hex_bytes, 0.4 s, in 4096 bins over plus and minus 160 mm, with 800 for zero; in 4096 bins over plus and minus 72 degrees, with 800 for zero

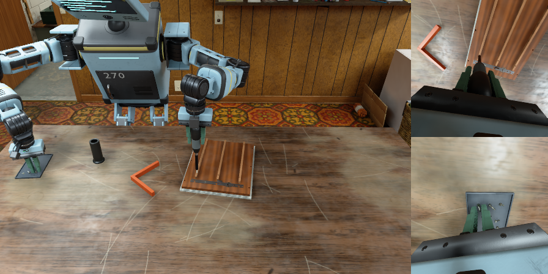R -674 812 969, 1 100 0, -96 1 -29, 11. L -35 647 929, 0 100 0, 99 0 -10, 36. Base. Camera 1587, 0 56 83, 100 0 0

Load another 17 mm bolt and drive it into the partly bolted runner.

802802814800800800E718067FC814800800800FFB800800800
